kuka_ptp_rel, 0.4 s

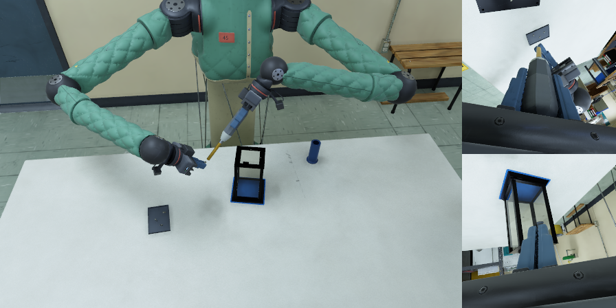R joints 70 55 -74 106 121 -75 109, 693 -177 202, -31 64 -71, -90 -43 1, 2. L joints 76 38 -69 128 -108 67 -26, 639 -54 334, 30 -61 -74, 83 -22 52, 32. Torso joints 659. Base. Camera 1534 -140 1114, -69 5 -72, 8 100 -1

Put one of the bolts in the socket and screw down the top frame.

R: PTP_REL {A1 0.29, A2 -0.16, A3 0.20, A4 0.28, A5 -0.20, A6 0.12, A7 0.41}
R: GRIP(0.0)
L: GRIP(17.8)
